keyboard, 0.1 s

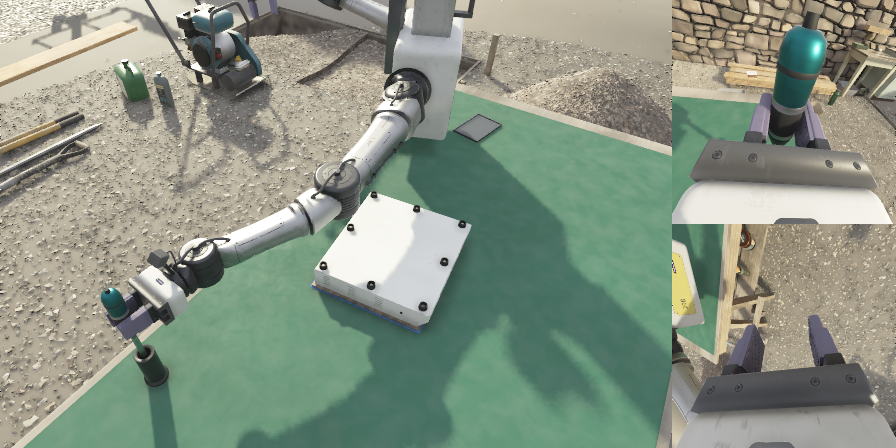R -237 575 1572, 18 83 -53, -95 28 11, 56. L -373 677 448, -64 0 -77, -77 0 64, 31. Base. Camera 878, 0 70 71, 100 1 0

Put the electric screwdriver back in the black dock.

L> f12 x30
